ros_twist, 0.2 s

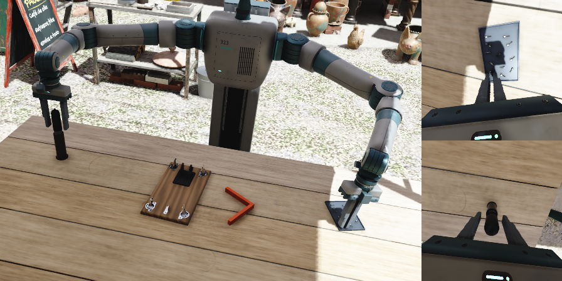R 564 -619 152, 0 0 -100, 0 -100 0, 62. L 669 491 19, 10 -13 -99, -32 93 -16, 9. Base. Camera 1760 149 982, -83 -12 -54, -19 98 8

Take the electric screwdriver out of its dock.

right_twist: {linear: {x: 0.002, y: 0.002, z: -0.004}, angular: {x: 0.00, y: 0.00, z: 0.00}}
right_gripper: {position: 0.062}
left_twist: {linear: {x: 0.000, y: 0.000, z: -0.002}, angular: {x: 0.00, y: 0.00, z: 0.00}}
left_gripper: {position: 0.010}
cmd_vel: {linear: {x: 0.000, y: 0.000}, angular: {z: 0.00}}
